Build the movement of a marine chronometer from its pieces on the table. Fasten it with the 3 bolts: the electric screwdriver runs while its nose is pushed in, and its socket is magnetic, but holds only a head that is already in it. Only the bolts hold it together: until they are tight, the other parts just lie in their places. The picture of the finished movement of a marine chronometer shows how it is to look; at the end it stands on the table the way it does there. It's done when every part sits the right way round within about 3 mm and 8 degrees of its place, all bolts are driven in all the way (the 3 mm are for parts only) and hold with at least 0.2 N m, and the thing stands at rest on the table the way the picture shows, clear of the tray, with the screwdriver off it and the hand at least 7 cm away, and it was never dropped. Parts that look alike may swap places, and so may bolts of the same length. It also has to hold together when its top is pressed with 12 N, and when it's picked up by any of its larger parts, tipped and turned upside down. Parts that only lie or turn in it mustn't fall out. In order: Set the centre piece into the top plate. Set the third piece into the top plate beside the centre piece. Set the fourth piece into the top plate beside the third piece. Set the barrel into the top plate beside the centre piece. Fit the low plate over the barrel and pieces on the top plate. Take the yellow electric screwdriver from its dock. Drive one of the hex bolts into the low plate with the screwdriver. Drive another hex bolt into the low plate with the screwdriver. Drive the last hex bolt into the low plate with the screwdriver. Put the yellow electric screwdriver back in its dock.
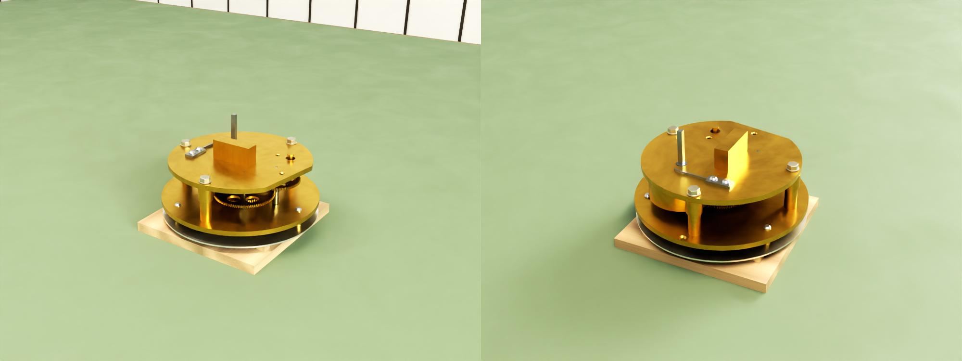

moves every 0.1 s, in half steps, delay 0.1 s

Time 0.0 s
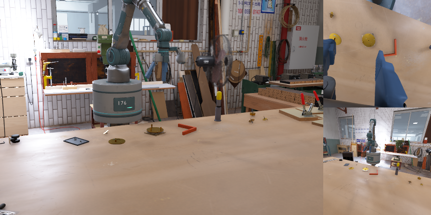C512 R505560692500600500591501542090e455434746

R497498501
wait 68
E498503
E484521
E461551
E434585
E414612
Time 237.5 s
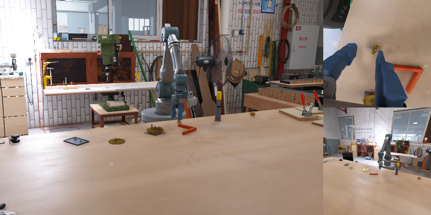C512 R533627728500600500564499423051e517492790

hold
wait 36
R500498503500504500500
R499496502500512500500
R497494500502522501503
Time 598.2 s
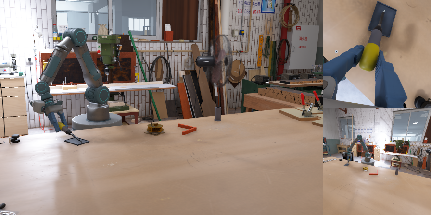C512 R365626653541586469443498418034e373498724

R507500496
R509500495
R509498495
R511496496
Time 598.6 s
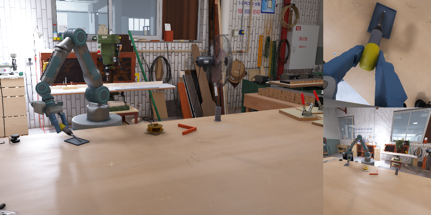C512 R366627652542585469442498418034e373499723

R512496497
R514496497
R513496495
R511496496
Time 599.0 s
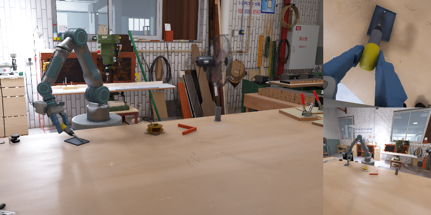C512 R369627651541585469442498418034e374498722

R508496498
R506496499
R506496499
R505496497
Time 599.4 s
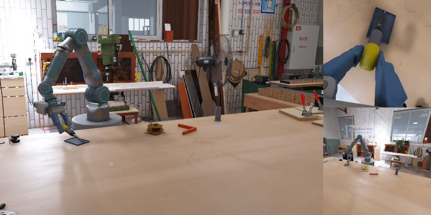C512 R370627650541586469443498418034e375499722

hold
hold
R503496501
hold
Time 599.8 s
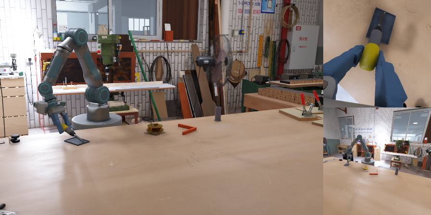C512 R370627649541586469443498418034e375499721

R501496502
hold
hold
hold
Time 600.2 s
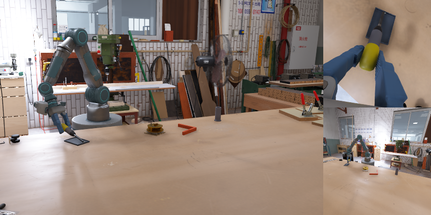C512 R370627649541586469443498418034e375498722

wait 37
R501494502
R499488503
R499482503
R497478499500496500500
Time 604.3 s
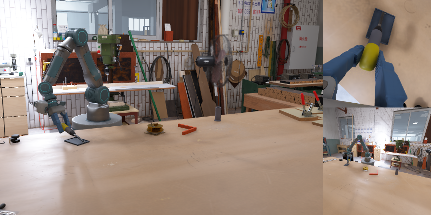C512 R370625649541586469442498418034e375498722

R495474491500488500500
R494472476499480498500
R493472465499472498500
R490474456499464498500
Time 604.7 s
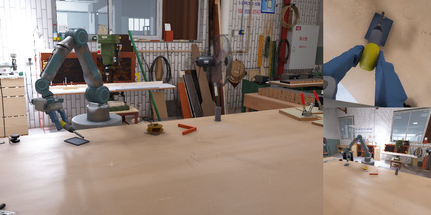C512 R369621646544586474452498412034e375498722

R487476451499460498500
R486478452500462500500
R491480457500466500500
R493484467498474498500
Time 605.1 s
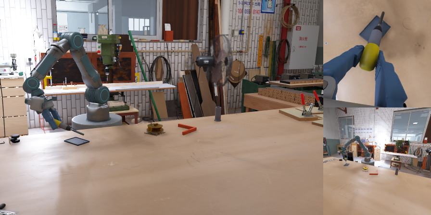C512 R366616635550586488479499402034e371504711

R495490479498482498500
R497492490498490498500
R500494496
R500496500500500500500
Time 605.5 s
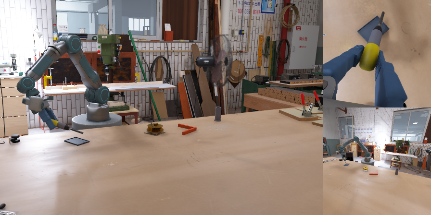C512 R365615631551586494491498400034e369508706

hold
hold
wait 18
R502496504
B500499500
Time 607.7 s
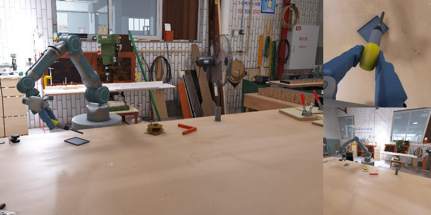C512 R365615631551586494491498400034e369508705

R504494504
R506496504 B500498500
R508496506 B500497500
R506496506 B500496500
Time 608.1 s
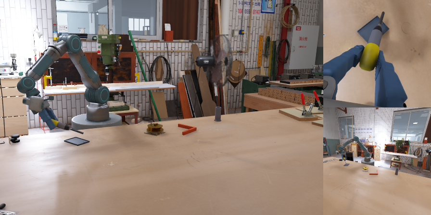C512 R365615631551586494490498400034e369508705

R508494506 B500495500
R510494506 B500495500
R510496506 B500495500
R512496508 B500494500
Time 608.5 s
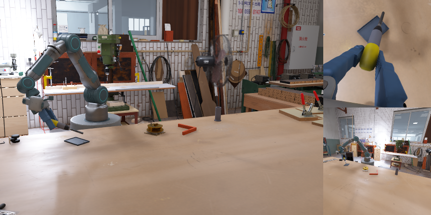C512 R365615631551586494491498400034e368507705

R514496510 B500493500
R514494510 B500492500
R514494510 B500492500
R516496510 B500491500
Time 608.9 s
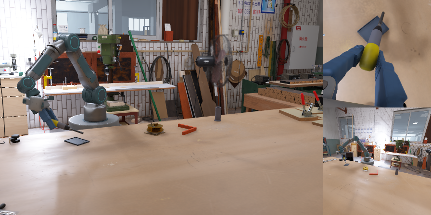C512 R365615631551586494491498400034e367506705

R518496510 B500491500
R518496510 B500490500
R520496512 B500489500
R520496512 B500489500
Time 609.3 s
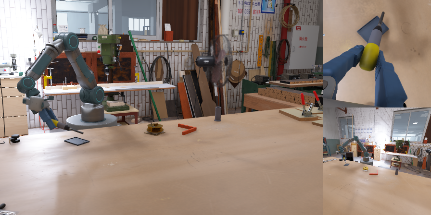C512 R365615631551586494491498400034e366505705

R520496512 B500488500
R522494514 B500488500
R522494514 B500487500
R526494513 B500487500
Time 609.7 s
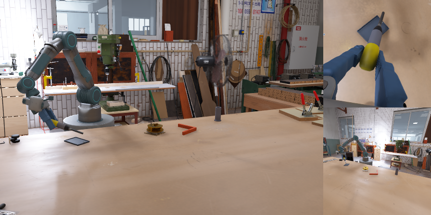C512 R365615631551586494491498400034e363503705

R526496514 B500486500
R526496513 B500486499
R524496516 B500486499
R526496516 B500485500
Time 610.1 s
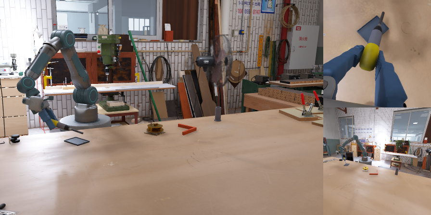C512 R365615631551586494490498400034e361502704

R528496515 B500485500
R528496513 B500484500
R530496515 B500484500
R530496515 B500484500
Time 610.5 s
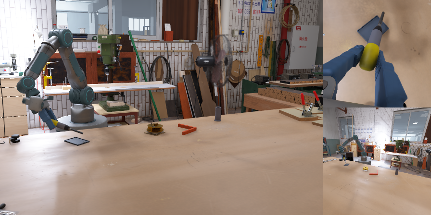C512 R365615631551586494490498400034e357500704

R530494517 B500484500
R530494517 B500483500
R530496515 B500482500
R530496516 B500482500
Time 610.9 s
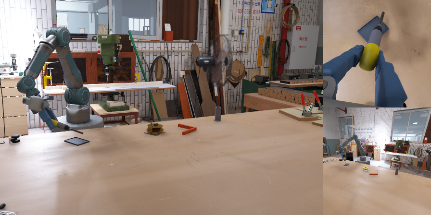C512 R365615631551586494490498400034e354498704

R532496517 B500483500
R532496519 B500483500
R532496517 B500482500
R532496515 B500482500
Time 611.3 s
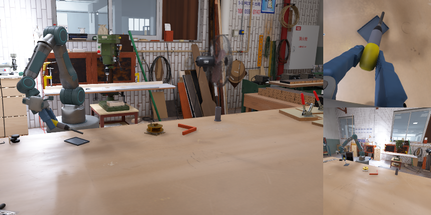C512 R365615631551586493490498400034e350497704

R532496516 B500482500
R532496517 B500482500
R532494517 B500482500
R532494518 B500482500
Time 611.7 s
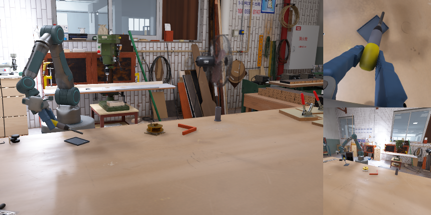C512 R365615630551586493490498400034e346496703

R532496518 B500482500
R532496517 B500482500
R532496518 B500482499
R532496517 B500483499
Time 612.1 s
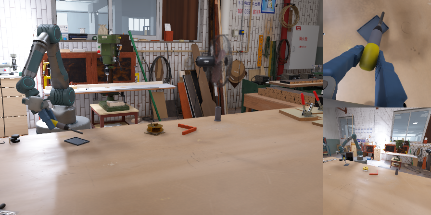C512 R365615630551586493490498400034e341494703

R532496516 B500483500
R532496518 B500483500
R530494517 B500482500
R530496515 B500483500
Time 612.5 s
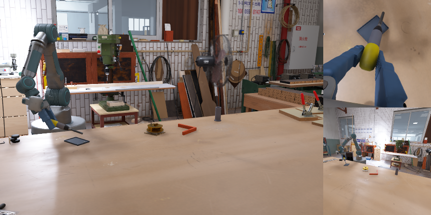C512 R364615630551586493490498400034e337494703

R530496516 B500483500
R530496516 B500484500
R528496515 B500484500
R528496516 B500484500
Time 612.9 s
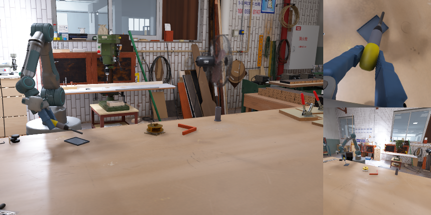C512 R364615630551586493490498400034e332493702

R528496516 B500484500
R526496514 B500485500
R526496514 B500485500
R526496514 B500486500
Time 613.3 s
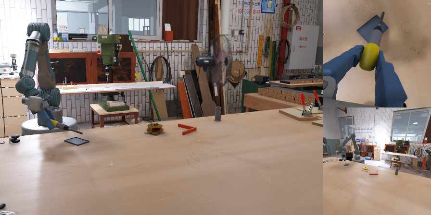C512 R364615630551586493490498400034e328492701

R524496514 B500486500
R524494514 B500486500
R522494512 B500487500
R522496512 B500488500
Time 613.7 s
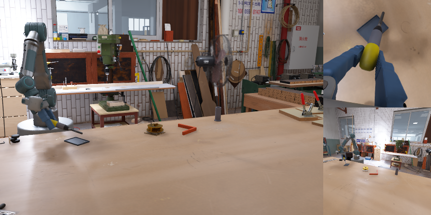C512 R364615630551586493490498400034e323492701

R522498512 B500488500
R520496512 B500488500
R518496512 B500489500
R518496512 B500490500
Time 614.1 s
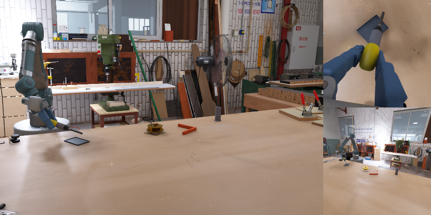C512 R364615630551586493490498400034e320492700

R518496510 B500490500
R516496508 B500491500
R514496508 B500492500
R512496510 B500492500
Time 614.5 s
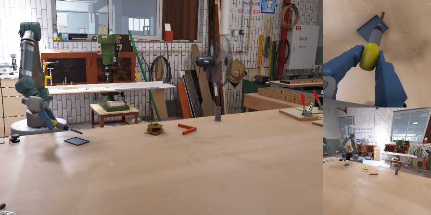C512 R364615630551586493490498400034e317492699

R512496508 B500492500
R512496506 B500493500
R510496506 B500494500
R508494506 B500495499
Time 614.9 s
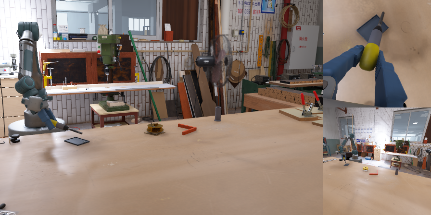C512 R364615630551586493490498400034e314491698

R508494506 B500495499
R508496506 B500496500
B500497501
R504496504 B500498500
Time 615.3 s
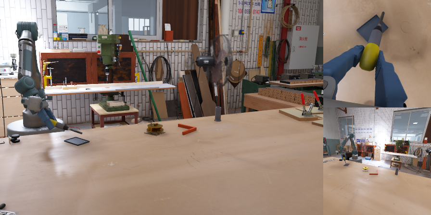C512 R364615630551586493490498400034e313491698

R502496504 B500498500
R502496504
hold
hold
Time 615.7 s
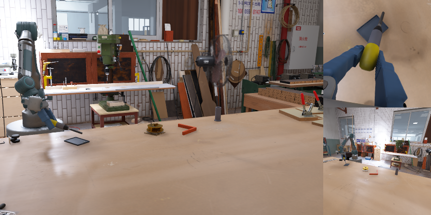C512 R364615630551586493490498400034e312491698

hold
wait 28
R500496502500496500500
R502494504500490500500
R508492508500480498500
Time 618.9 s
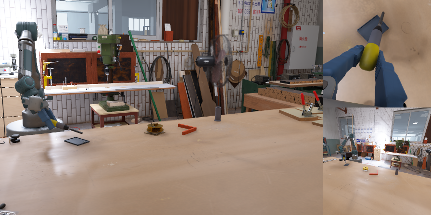C512 R364615630551586494492498400034e312491698

R514488512500466498500
R519488515500454498500
R521488519500446498500
R523490522500440498500
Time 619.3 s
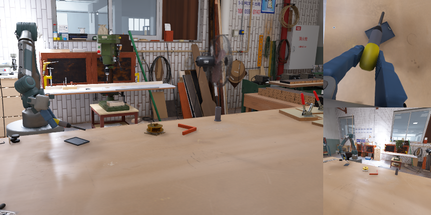C512 R367613633551586509520498402034e314492694

R525492524501436498500
R525494522501436498500
R523496523501438498500
R520496522501438498500
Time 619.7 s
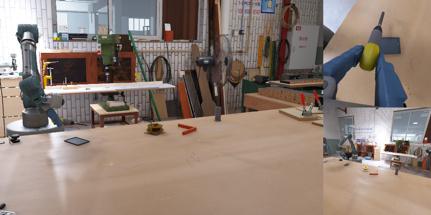C512 R373612637541586531563498422034e318495685

R519496523501438499500
R519496523502438499500
R520498523502436499500
R520498522502436499500
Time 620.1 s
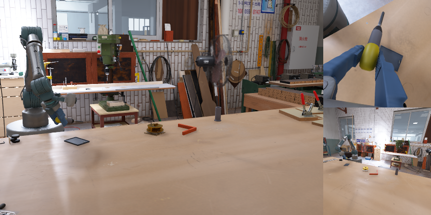C512 R377612642522586546591498459034e326499679

R519500522502438499500
R518500521502438500500
R517498521502438500500
R517498521502438500500
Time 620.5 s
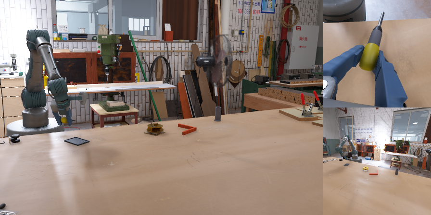C512 R381613646498585552600499506034e335503675

R514500523502438500500
R515500521502438501500
R516500518501436498500
R515498518500436500500
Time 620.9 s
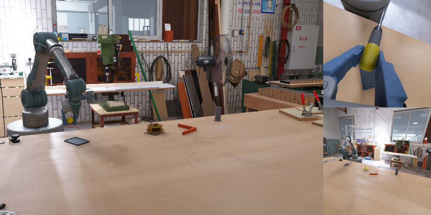C512 R385613650474585546586499551034e345506676

R515498520502438501500
R514500520501438501500
R515500519501438502500
R516498518500438500500
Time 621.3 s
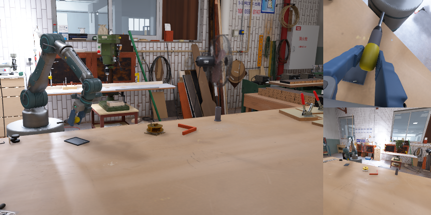C512 R389614654455585529553499585034e352507681

R516500519500438500500
R514500518500438500500
R516500517500438500500
R517500517500436500500
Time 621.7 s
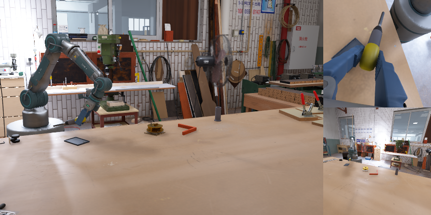C512 R393615657447585505508499600034e357507689

R517502517500436502500
R517502517500438502500
R518500518498438499500
R518500519498438499500
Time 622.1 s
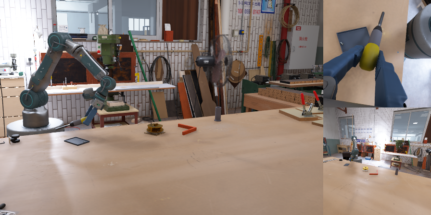C512 R397616661450584480461498592034e358505697

R517502519500438500500
R519504518499438502500
R518506519499436501500
R518508522499438498500
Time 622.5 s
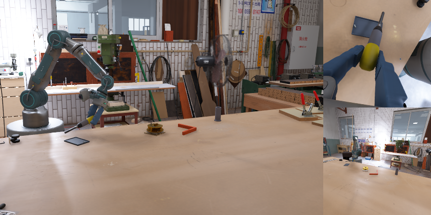C512 R402617665464584459423499564034e354502705

R517510520499440498500
R516512519500448500500
R513516517500458500500
R507518511500470500500
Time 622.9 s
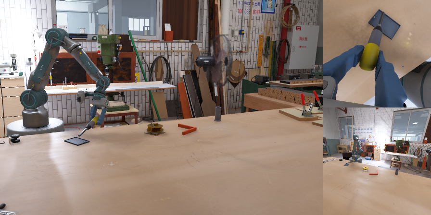C512 R406621669484584448404499527034e350499710

R503518506500484498500
R500516504498494498500
R498510504
R498504502
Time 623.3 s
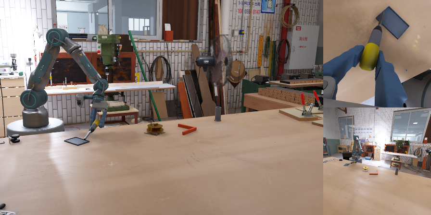C512 R407625670491584446401499516034e350499711

R498500500500500500500
hold
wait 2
R498494500498500500500
hold
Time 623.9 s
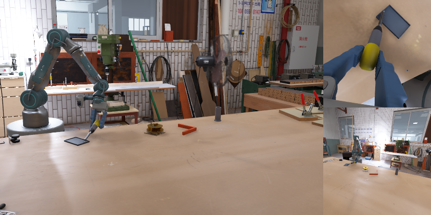C512 R407626670490584447401499516034e351500711

hold
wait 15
R498498500
R496502498
R494504496
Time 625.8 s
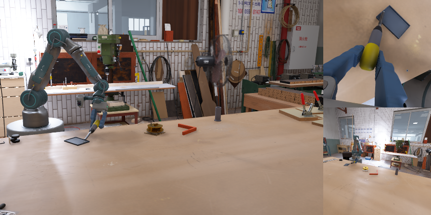C512 R407626670490584446401498516034e351500711

R494504494
R494502494
R494500494
R493498492
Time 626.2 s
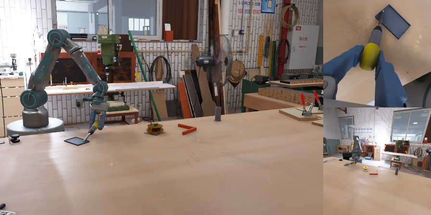C512 R406628668490584446401498516034e352500710

R491496489
R487496485
R487496481
R492498481500506500500
